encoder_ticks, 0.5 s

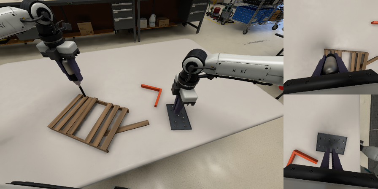R joints 93 29 -103 94 -89 79 146, 474 -120 58, 0 -1 -100, -99 -14 0, 10. L joints 100 53 -96 78 -85 92 24, 534 368 159, 2 -1 -100, -1 -100 1, 36. Torso joints 304. Base. Head 6 48. Camera 148 8 511, 66 7 -74, 11 -99 0
3101,2380,880,3119,1040,2945,3715,10,3186,2653,951,2937,1085,3092,2323,36,304,0,0,2048,2121,2594

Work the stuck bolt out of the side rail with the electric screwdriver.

3101,2379,880,3119,1040,2945,3715,10,3183,2667,956,2948,1089,3075,2321,0,304,0,0,2048,2121,2594
